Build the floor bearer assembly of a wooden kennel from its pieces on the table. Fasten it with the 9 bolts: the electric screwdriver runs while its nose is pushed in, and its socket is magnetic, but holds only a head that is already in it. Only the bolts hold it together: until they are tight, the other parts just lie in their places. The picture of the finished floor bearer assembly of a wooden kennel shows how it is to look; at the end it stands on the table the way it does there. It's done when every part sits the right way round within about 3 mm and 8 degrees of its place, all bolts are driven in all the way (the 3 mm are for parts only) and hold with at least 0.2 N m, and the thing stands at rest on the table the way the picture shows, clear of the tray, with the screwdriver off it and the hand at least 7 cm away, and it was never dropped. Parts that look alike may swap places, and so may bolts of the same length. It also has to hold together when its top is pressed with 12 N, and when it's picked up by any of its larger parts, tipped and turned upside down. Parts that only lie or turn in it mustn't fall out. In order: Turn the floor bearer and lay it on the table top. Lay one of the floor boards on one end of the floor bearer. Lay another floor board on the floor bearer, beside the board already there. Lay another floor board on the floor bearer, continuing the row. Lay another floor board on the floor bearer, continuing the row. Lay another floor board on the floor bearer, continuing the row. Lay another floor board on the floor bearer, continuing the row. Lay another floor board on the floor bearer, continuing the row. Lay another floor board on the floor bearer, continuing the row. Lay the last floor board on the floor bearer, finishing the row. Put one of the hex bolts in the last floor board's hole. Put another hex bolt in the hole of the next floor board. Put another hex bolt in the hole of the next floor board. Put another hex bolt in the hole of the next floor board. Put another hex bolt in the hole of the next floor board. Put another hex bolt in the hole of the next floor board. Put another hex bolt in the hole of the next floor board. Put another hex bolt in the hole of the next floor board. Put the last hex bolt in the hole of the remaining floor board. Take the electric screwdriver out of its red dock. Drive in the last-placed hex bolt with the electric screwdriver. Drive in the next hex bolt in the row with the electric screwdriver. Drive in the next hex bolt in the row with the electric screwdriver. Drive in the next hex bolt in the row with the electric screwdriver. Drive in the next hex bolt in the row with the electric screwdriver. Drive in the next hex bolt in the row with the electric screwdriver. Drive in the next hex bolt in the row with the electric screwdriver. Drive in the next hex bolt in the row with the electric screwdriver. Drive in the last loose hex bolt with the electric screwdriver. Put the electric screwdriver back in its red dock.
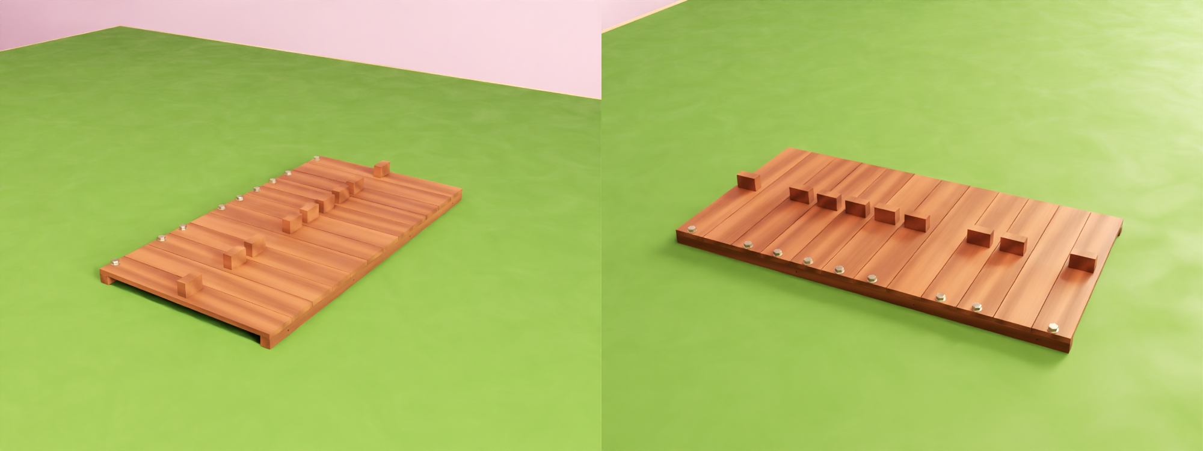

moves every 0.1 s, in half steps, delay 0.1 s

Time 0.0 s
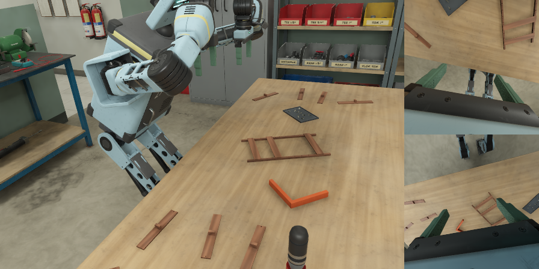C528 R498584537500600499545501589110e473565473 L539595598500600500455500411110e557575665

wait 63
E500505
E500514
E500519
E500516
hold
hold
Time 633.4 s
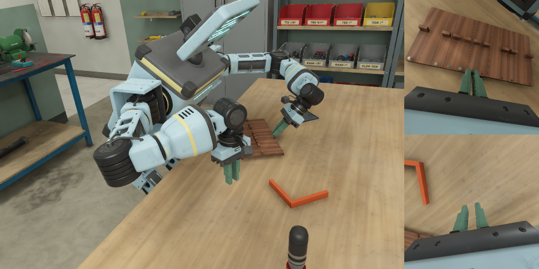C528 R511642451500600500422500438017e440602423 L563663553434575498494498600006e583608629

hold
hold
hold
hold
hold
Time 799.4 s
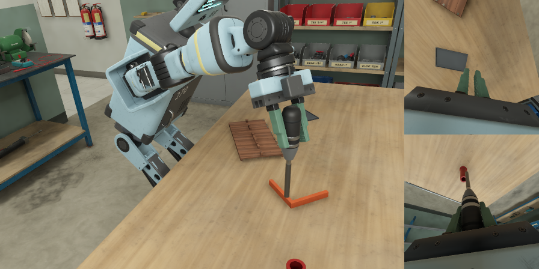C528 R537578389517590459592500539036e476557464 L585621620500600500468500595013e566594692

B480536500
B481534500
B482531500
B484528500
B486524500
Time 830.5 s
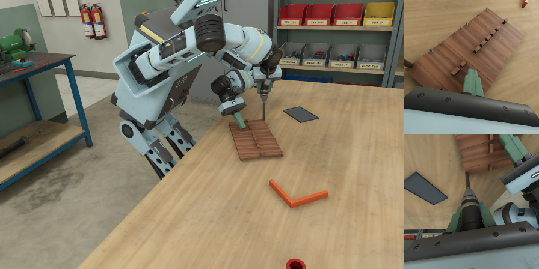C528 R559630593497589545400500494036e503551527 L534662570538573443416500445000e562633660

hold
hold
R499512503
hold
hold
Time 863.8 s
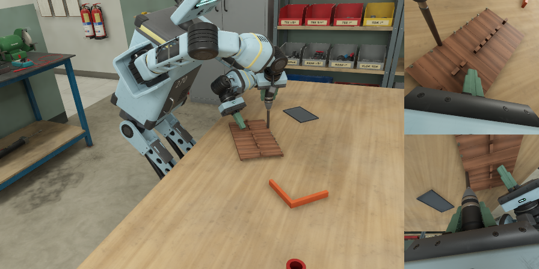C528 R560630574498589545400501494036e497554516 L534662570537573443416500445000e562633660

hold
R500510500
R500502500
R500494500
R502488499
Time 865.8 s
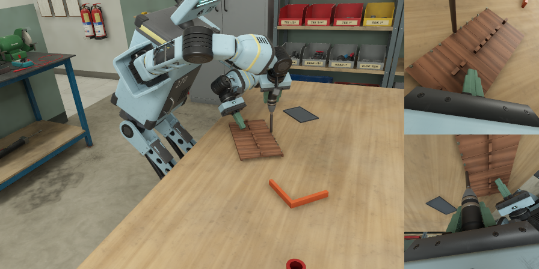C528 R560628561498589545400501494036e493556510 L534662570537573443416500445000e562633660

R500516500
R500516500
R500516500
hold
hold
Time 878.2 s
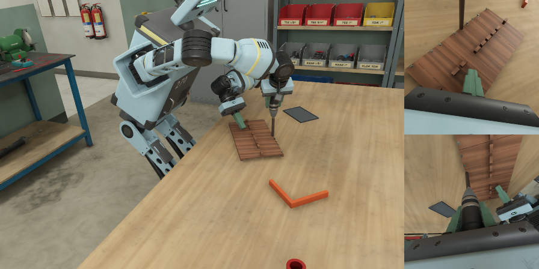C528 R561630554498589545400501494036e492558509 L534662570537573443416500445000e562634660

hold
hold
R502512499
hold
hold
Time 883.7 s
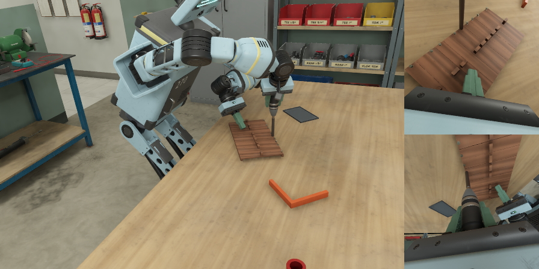C528 R561629554498589546400501494036e492557509 L534662570537573443416500445000e563634660

R502486470
R503496467
R502508477
R502514490
R501512497
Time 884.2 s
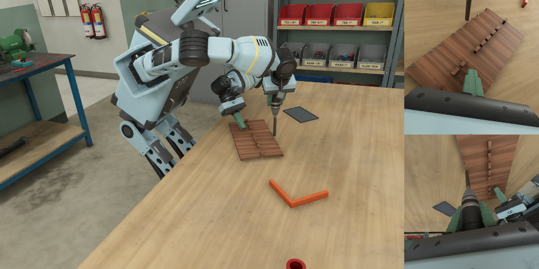C528 R561626548498589546400501494036e490557507 L534662570537573443416500445000e563634660

R500506500
R500504500
R500504500
R499508498
R500510500
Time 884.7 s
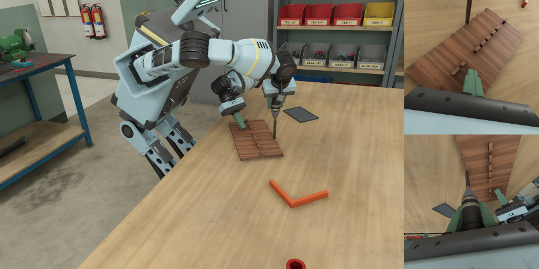C528 R561628548498589546400501494036e491558507 L534662570537573443416500445000e563634660

R502514499
R502514499
R502514499
R500514500
hold
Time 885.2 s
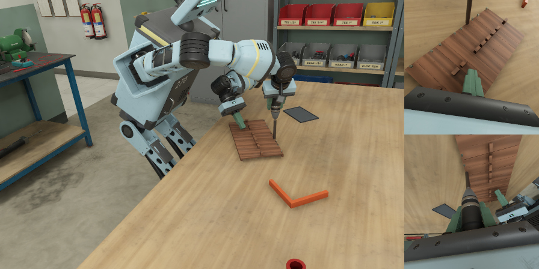C528 R561629548498589546400501494036e491559507 L534662570537573443416500445000e563634660

hold
hold
hold
hold
hold
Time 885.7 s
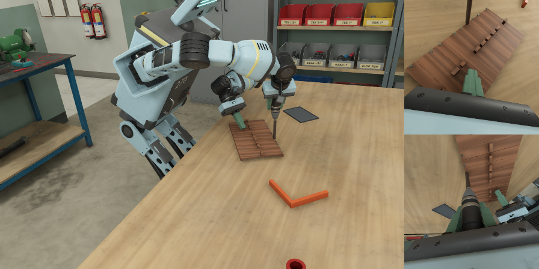C528 R561629548498589546400501494036e491559507 L534662570537573443416500445000e562634660

hold
R500512500
hold
hold
R502512499
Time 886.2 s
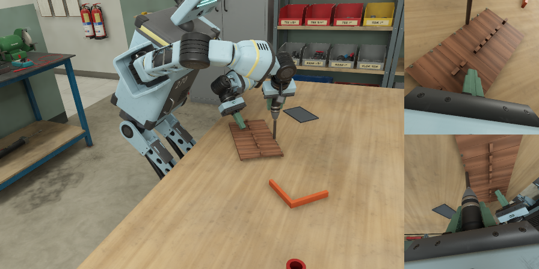C528 R561630548498589545400501494036e491559507 L534662570537573443416500445000e562634660

hold
hold
R500512500
hold
R500512500
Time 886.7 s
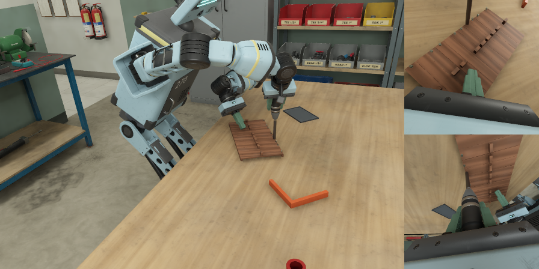C528 R561630548498589546400501494036e491559507 L534662570537573443416500445000e562634660

hold
hold
R500514500
hold
hold
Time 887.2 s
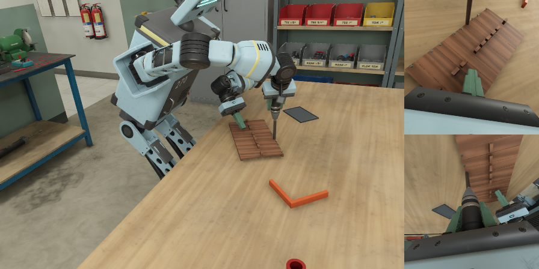C528 R561630548498589545400501494036e491559507 L534662570537573443416500445000e562634660

hold
hold
hold
hold
hold
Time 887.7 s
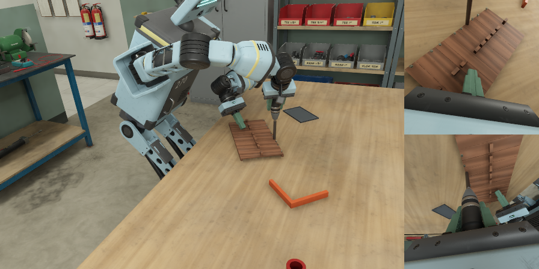C528 R561630548498589545400501494036e491559507 L534662570537573443416500445000e562634660

hold
hold
R500514500
hold
hold
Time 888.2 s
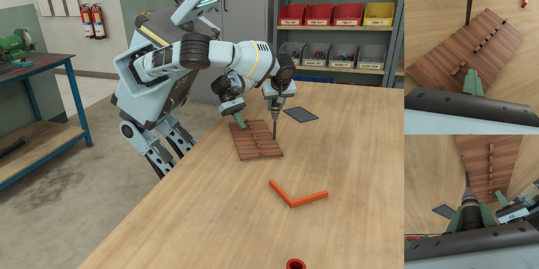C528 R561630548498589545400501494036e491559507 L534662570537573443416500445000e562634660

hold
hold
R502514499
hold
hold
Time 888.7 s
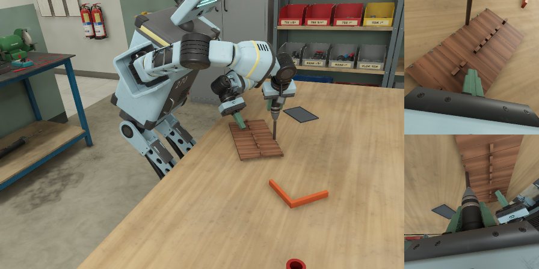C528 R561630548498589545400501494036e491559507 L534662570537573443416500445000e562634660

hold
hold
hold
hold
hold
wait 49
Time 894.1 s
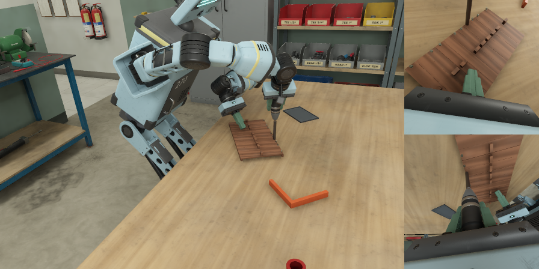C528 R561630548498589545400501494036e491560507 L534662570537573443416500445000e562634660

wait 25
R500512500 L500516500
R500506500
R502498499 L500518500
R502488499 L500520500
R500482496
R501476488 L500522500
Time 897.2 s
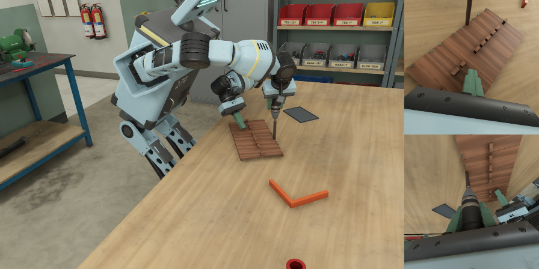C528 R561629548498589545400501494036e491559507 L534662570538573443416500445000e562634660

R502478477
R504490469
R504500469
R503510480
R503514492
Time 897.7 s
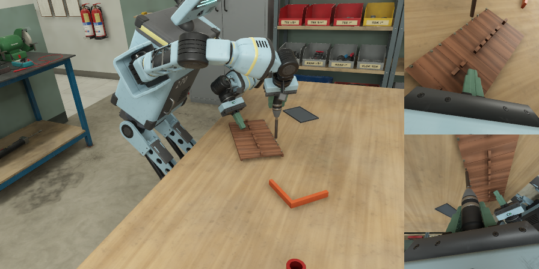C528 R562625543498589546400501494036e489559505 L534662570538573443416500445000e562634660

R501510497
R502506499
R501504497
R499506498
R499510498
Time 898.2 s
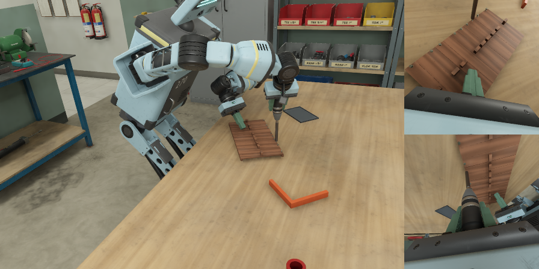C528 R562628541498589546400501494036e490560505 L534662570538573443416500445000e562634660

R499514498
R501516497
R501518497
hold
R500514500
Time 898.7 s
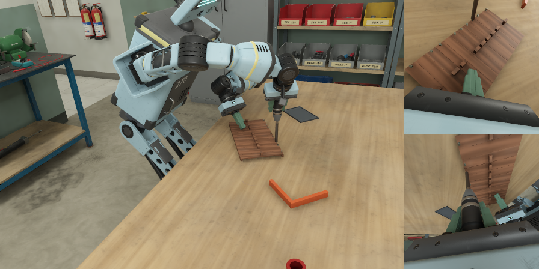C528 R562629541498589546400501494036e490561505 L534662570538573443416500445000e562634660

hold
R502514499
hold
hold
hold
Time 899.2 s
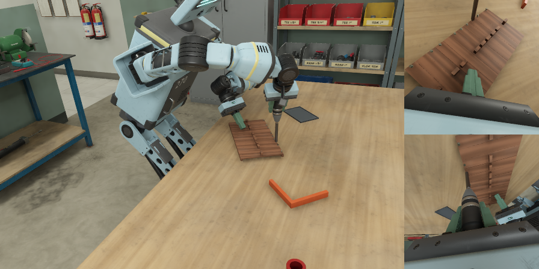C528 R562629541498589546400501494036e490561505 L534662570538573443416500445000e562634660

hold
hold
hold
hold
hold
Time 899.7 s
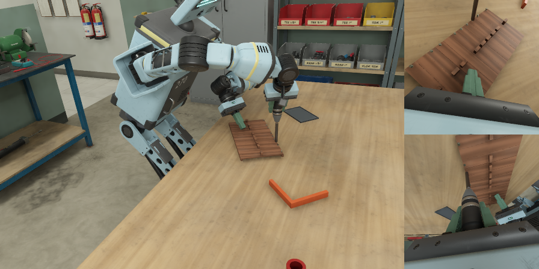C528 R562629541498589546400501494036e490561505 L534662570538573443416500445000e562634660

hold
R502514499
hold
hold
hold
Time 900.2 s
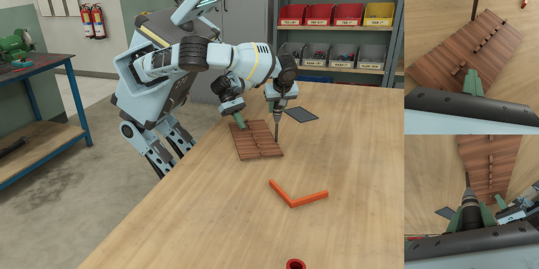C528 R562630541498589546400501494036e490561505 L534662570538573443416500445000e562634660

hold
hold
R500514500
hold
hold
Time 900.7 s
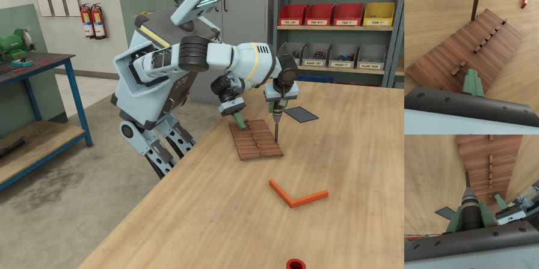C528 R562630541498589545400501494036e490561505 L534662570538573443416500445000e562634660

hold
hold
hold
hold
R502514499
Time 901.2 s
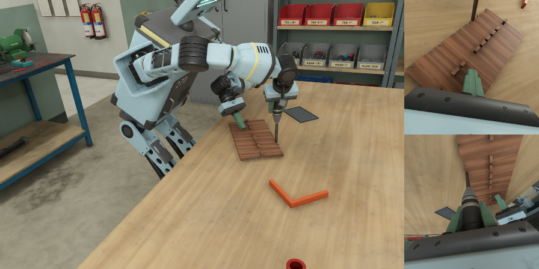C528 R562630541498589545400501494036e490561505 L534662570538573443416500445000e562634660

hold
hold
hold
hold
hold
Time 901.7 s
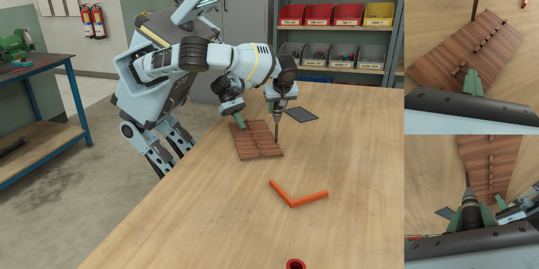C528 R562630541498589545400501494036e490561505 L534662570538573443416500445000e562634660

hold
hold
hold
hold
hold
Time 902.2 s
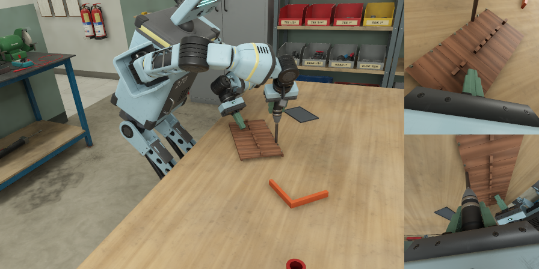C528 R562630541498589545400501493036e490561505 L534662570538573443416500445000e562634660

hold
hold
hold
hold
hold
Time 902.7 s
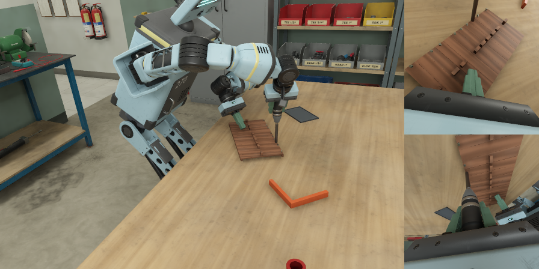C528 R562630541498589545400501494036e490561505 L534662570538573443416500445000e562634660

hold
hold
hold
hold
hold
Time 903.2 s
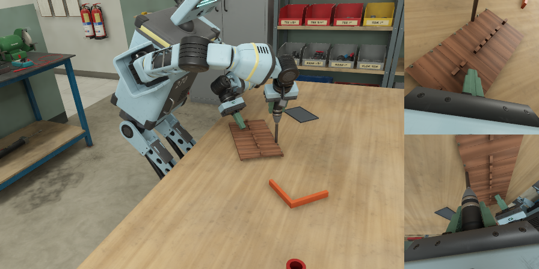C528 R562630541498589545400501494036e490561505 L534662570538573443416500445000e562634660

hold
hold
hold
hold
hold
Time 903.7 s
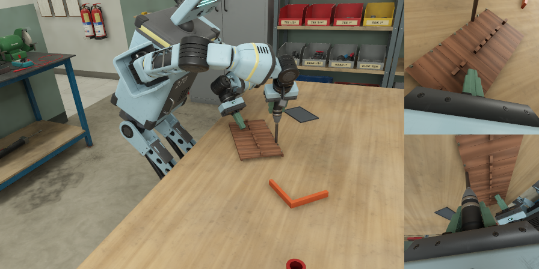C528 R562630541498589545400501494036e490561505 L534662570538573443416500445000e562634660

hold
hold
hold
hold
hold
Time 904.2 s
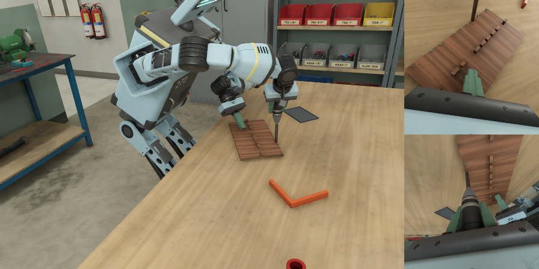C528 R562630541498589545400501494036e490561505 L534662570538573443416500445000e562634660

hold
hold
hold
hold
hold
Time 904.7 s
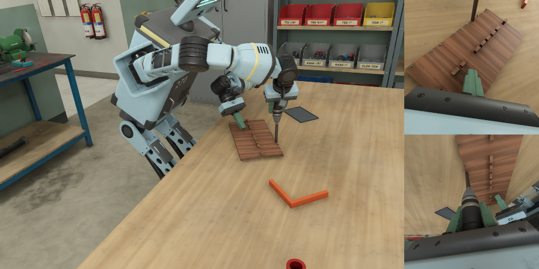C528 R562630541498589545400501494036e490561505 L534662570538573443416500445000e562634660

hold
hold
hold
hold
hold
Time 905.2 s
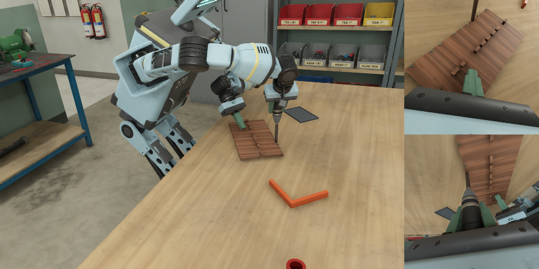C528 R562630541498589545400501494036e490561505 L534662570538573443416500445000e562634660

hold
hold
hold
hold
hold
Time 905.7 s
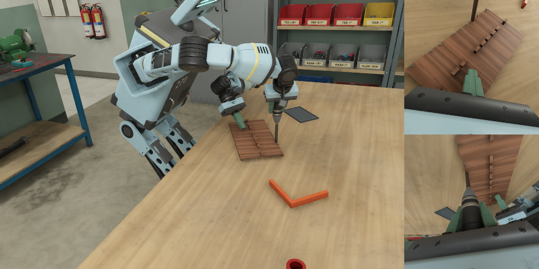C528 R562630541498589545400501494036e490561505 L534662570538573443416500445000e562634660

hold
hold
hold
hold
hold
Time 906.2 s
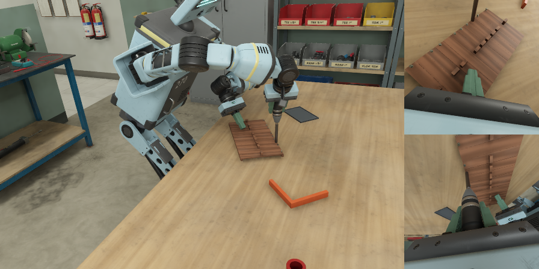C528 R562630541498589545400501494036e490561505 L534662570538573443416500445000e562634660

R502510499
R500504500
R500496500
R500488500e499488503
R502482495
R502474486
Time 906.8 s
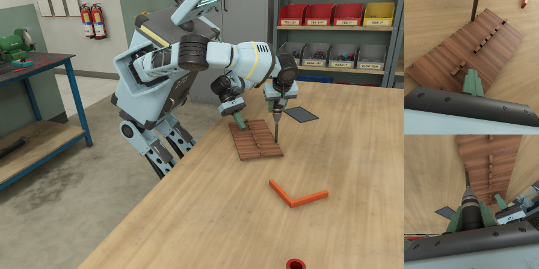C528 R562629541498589546400501494036e490560505 L534662570538573443416500445000e562634660

R502482474
R505492466
R502502470
R502510481
R501512493
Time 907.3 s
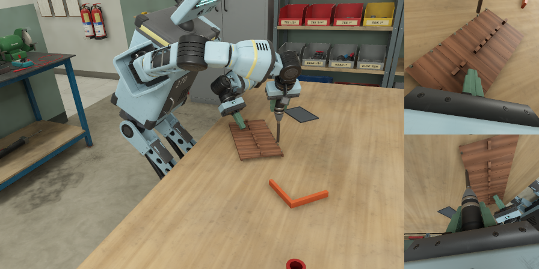C528 R562626535498589546400501494036e489560504 L534662570538573443416500445000e562633660

R502510499
R502506499
R502504499
R502506499
R502508499
